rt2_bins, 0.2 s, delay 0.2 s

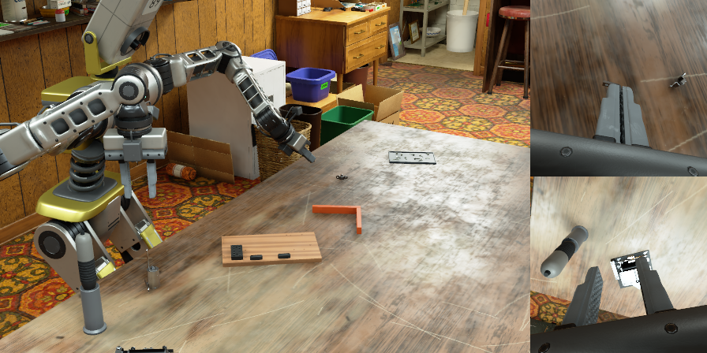R 341 -432 302, 0 0 -100, 95 32 0, 36. L 439 448 55, 46 52 -72, 77 -64 3, 1. Base. Camera 986 -1554 853, -30 87 -38, 95 32 -2

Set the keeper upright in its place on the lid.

0 128 128 128 128 128 128 172 136 99 137 99 125 138 254 128 128 128
